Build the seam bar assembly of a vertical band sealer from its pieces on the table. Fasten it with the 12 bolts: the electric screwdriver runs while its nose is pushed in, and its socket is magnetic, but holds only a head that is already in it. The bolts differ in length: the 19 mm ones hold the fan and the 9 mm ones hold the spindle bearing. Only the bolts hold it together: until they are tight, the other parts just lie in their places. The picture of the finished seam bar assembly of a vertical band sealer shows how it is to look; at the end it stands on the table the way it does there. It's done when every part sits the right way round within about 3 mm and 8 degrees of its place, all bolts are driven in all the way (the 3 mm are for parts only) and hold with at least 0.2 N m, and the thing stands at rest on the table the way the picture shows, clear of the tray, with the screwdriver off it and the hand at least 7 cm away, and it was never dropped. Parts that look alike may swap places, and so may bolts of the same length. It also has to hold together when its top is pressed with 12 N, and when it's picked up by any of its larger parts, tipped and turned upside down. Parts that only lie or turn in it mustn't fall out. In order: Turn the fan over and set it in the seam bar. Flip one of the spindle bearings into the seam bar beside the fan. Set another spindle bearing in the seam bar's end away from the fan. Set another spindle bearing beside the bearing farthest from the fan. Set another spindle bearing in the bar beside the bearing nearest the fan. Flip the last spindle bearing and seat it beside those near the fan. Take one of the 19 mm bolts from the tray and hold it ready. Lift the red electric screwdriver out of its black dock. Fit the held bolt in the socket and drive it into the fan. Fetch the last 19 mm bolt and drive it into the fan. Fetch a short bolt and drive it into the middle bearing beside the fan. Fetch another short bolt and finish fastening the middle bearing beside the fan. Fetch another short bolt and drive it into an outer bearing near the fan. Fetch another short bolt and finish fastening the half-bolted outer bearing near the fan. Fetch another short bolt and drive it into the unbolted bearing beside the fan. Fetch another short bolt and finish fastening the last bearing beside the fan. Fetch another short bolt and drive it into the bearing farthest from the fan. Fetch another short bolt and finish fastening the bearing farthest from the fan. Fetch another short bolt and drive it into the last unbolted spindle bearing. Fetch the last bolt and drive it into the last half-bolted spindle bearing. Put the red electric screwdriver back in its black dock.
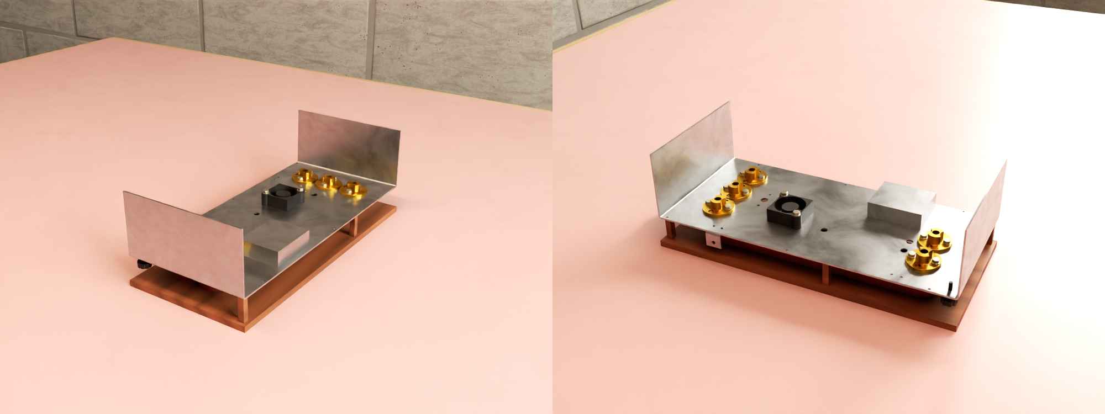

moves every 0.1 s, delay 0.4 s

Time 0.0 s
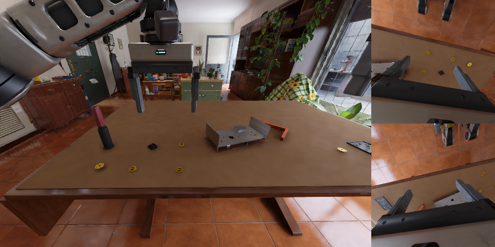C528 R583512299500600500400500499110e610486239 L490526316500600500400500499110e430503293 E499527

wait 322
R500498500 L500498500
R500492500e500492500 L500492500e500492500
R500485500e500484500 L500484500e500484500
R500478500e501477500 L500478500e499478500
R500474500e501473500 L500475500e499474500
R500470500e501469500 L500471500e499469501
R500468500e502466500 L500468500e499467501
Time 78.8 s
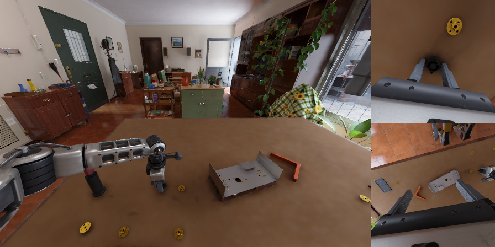C528 R582514298496600500400496500110e610489238 L473624338500600501511500401041e416553295 E499527

R500518503502504515500e513517489
R498519504502504517500e514519489
R496520505502504519500e514522490
R493521506503504521500e514525490
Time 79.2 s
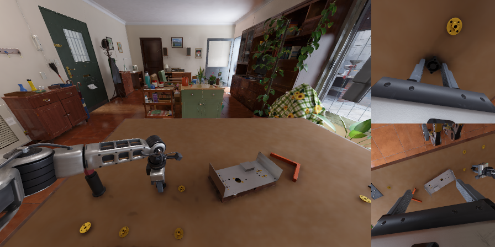C528 R584520299482598502402482503110e614493234 L473625338500600501511501401041e416553295 E499527

R489521507502505523500e514528491
R485520508502505524500e513530494
R482519510501505524500e512531497
R479518511499505525500e511532500
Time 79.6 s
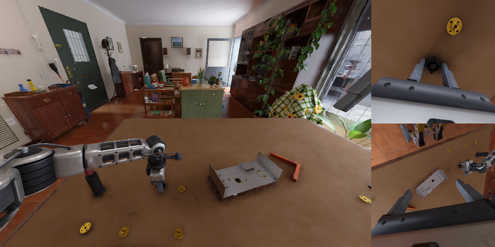C528 R583528301458590507410457508110e620501230 L473625338500600501511501401041e416553295 E499527

R477516510497506525500
R476515509494506525500
R474513508490506524500e506530506
R472513507487506523500e504530509
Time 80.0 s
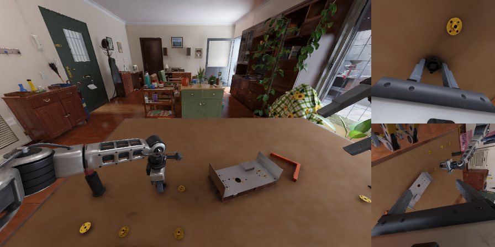C528 R576537304430570514431428513110e626514227 L473624338500600501511501401041e416553295 E499527

R470511506485504522500
R469511506484503521500
R467510505483502519500
R465510504482501517500e499520518
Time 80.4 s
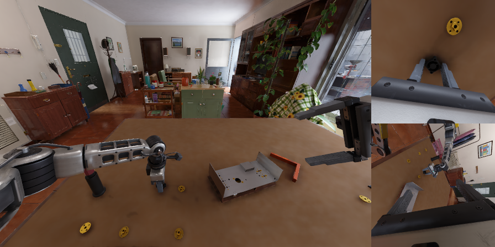C528 R566544308410541516464410525110e629527229 L473625338500600501511501401041e416553295 E499527

R464510502481500516500e497515520 Le501499500
R463509500480499514500
R461510499478498512500e495514523
R463510497479497509500e495507523
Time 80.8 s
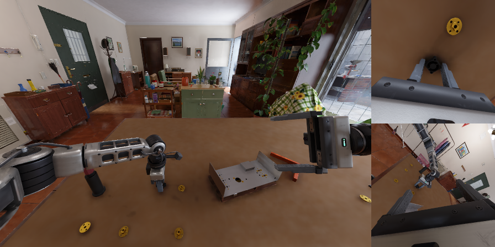C528 R552547311402515514494413548110e630538235 L473624337500600501511501401041e416553295 E499527

R467511495480496507500
R469512493479496505500e494505520
R472513492479496503500e494500519
R475513491481496501500e494498518
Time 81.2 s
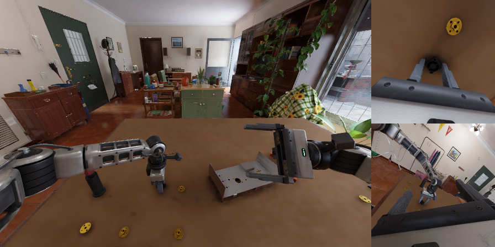C528 R536553311401497510509432572110e628546244 L473625338500600500511500401041e416554295 E499527

R477514491482496500500
R480513491484496499500e494498516
R482512491485497499500
R485511492487498498500e495495512
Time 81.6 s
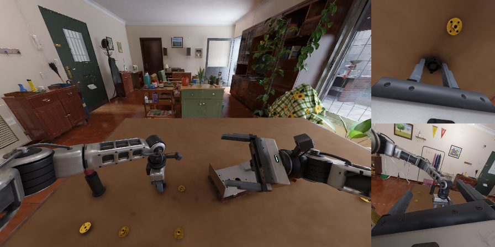C528 R522557308401492506509458590110e625548253 L473624338500600501511501401041e416553295 E499527

R488511492488498498500
R490509493491498498500e495495509
R492509495492498498500
R495507496494499498500
